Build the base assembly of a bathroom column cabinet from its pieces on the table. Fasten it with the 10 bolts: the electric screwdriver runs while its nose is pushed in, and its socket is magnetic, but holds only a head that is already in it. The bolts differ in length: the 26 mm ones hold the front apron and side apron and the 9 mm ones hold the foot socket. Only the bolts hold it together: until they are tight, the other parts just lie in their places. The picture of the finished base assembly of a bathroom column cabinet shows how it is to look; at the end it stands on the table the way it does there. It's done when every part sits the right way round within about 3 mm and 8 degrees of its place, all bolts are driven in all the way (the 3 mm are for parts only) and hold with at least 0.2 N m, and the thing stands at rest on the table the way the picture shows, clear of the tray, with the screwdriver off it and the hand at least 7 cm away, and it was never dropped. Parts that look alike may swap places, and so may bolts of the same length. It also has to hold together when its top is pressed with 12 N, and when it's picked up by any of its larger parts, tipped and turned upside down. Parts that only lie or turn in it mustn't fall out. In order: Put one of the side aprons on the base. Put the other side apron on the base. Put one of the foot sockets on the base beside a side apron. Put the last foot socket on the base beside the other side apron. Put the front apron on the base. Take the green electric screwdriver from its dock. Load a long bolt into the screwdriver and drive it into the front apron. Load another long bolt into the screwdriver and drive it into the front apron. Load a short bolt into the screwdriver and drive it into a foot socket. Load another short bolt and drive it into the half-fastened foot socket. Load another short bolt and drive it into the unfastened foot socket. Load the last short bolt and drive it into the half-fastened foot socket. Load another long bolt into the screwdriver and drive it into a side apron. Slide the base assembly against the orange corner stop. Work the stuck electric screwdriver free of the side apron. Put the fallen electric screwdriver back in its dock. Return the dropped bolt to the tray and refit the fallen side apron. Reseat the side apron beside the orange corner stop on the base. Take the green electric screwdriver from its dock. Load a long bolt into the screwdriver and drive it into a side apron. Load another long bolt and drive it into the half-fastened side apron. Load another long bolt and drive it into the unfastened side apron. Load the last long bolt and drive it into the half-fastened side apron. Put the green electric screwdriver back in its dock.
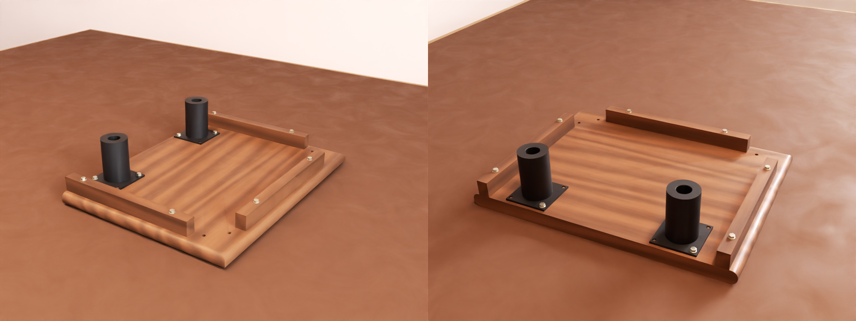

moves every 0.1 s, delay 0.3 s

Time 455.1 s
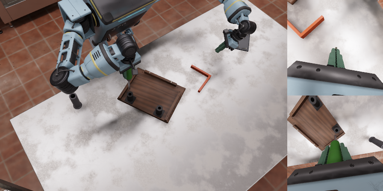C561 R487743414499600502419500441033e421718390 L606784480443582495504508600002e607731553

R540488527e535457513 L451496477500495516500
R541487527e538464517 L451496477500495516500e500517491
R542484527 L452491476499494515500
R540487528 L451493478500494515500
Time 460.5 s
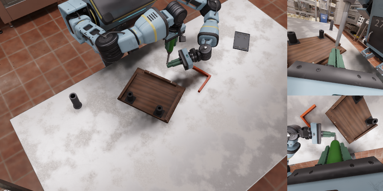C561 R536734446500600501419500442033e469692410 L535774448406522474474500596002e601752537

R500502501500456500500
R500501500500451500500
R500500500500451501500
R500501501500455501500 L500499500500500501500
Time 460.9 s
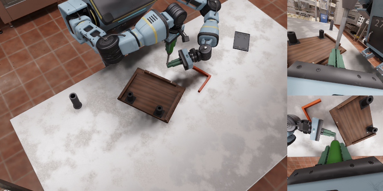C561 R536736447500600501447501415033e469695409 L535774448406522474474500596002e601752537

R500502501499462500500e502505500
R500506500500478500500
R500508500500493500500
R500507500
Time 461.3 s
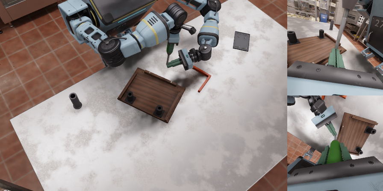C561 R536736447499600501514501401033e471699409 L535774448406522475474499596002e601752537

R500504500
R500500499
R500497499
hold
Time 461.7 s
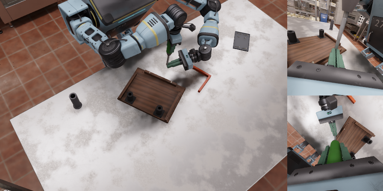C561 R536738447500600502527502404033e471700409 L535775448406522474474499596002e601752537

hold
hold
hold
hold
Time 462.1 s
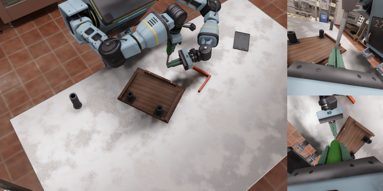C561 R536737447499600502527502404033e471699409 L535774448406522474474499596002e601752537

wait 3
L500499500500500500514
R500500500 L500499500500500500512
R500498501500500500500
L505500502
R500498500 L511498504e501494505
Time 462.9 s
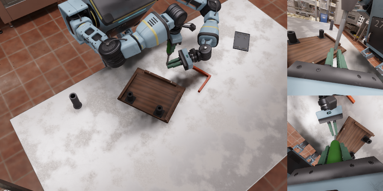C561 R536737447499600501527501404033e471699409 L535774448406522474474500596014e601752537

R496497498 L522497507502497500500
R491496496500502500500 L533498511505494500500
R483497488500508500500 L541501516511487501505
R475497478500515500500 L545502520516480501503
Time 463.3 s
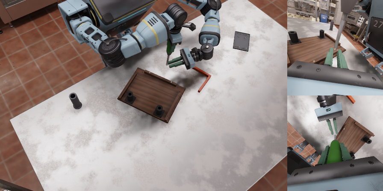C561 R535736447499600501527501404033e470698409 L540773449406522473472498596014e602750540

R469500470500521500500 L546504522519477501500
R466502466500525500500 L547505521520476501500e502473544
R465502463500528501500 L548507521520476501500
R464501461500529501500e455500484 L549507523520475501503
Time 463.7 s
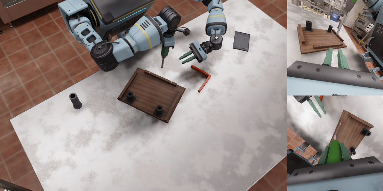C561 R525736438500600501506501400033e459699402 L560774458416529454448478582017e604742558

R464500462500528500500 L548508525520476501500
R464501462500528500500 L548509526521476501504
R463503463500528501500 L548509527521476501500
R462502463500527501500 L549505527520476500500
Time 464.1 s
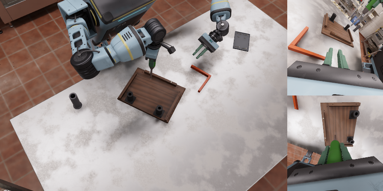C561 R510737421500600501464501407033e439700394 L581777468436545437423456547020e602730575

R466506466500525500500e459505499 L549506527520476500500
R472511470500522500500 L549508527520475501503
R481516479499515500500 L548508528520475501500
R490521487499508500500 L548507529521476501500
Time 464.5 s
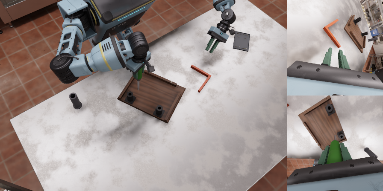C561 R494739405500600502429501430033e420703392 L603780480460564435415447500021e599724585

R496526495500503501500 L548509529521476501500
R500525500 L549509529521476501500
R501518502500500500500 L548508530521475501500
R500511501e498502500 L547506531520475500505e506499487
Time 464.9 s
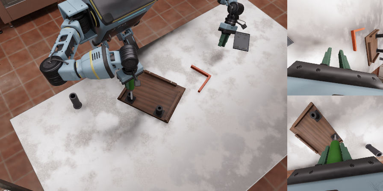C561 R488749398500600501419500441033e413708391 L624784493481583447425453454024e597723588

L546505531520476500500
L544505532521476501500
R500500501 L541506531520477501500
L537506528518479501497e510503474
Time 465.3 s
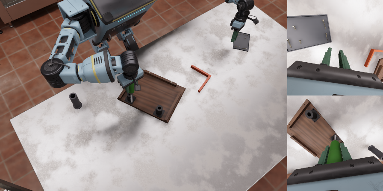C561 R488754398500600501419500442033e412710391 L645786507496595470450472418024e600723583

Re500500500 L528510521514484501500
L521512513510490500500
L510513506505495500500
L502512502
